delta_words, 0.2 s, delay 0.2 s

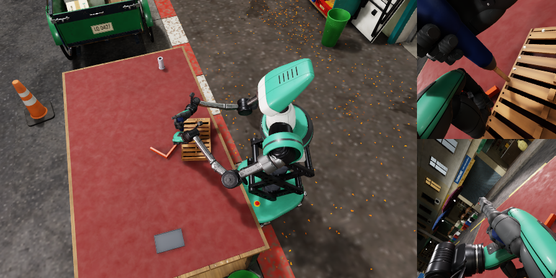R -174 1362 1010, 19 -4 -98, -98 -2 -19, 0, tips 66 95 80, 22 49 84, 5 43 81, -12 41 75, -29 50 77. L -191 1516 1006, 0 100 0, 83 0 -56, 0, tips 21 -44 80, 17 -47 124, 6 -43 74, -9 -40 66, -23 -39 60. Base. Camera 1579, -1 83 56, 100 2 0

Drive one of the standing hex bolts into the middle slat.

R left 1 down 3 tipright 1t499501500i500500496m500501494r500501497l500499499 L left 1t499500501i500498500m500500500r500500500l500500500
